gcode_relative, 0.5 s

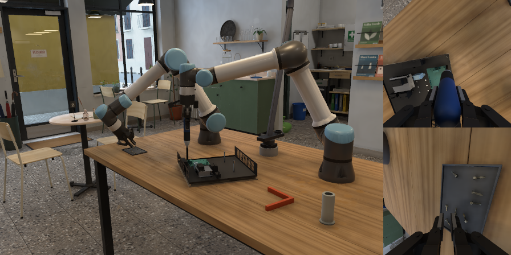R 513 -605 48, -61 -3 -79, 79 3 -62, 12. L 423 -175 213, 3 -2 -100, -61 -79 0, 32. Camera 1423 1109 567, -61 -76 -22, -78 63 -3

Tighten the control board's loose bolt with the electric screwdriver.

T2 G91 G1 X0.0 Y0.0 Z0.0 A0.0 B0.0 C0.0 S0.0
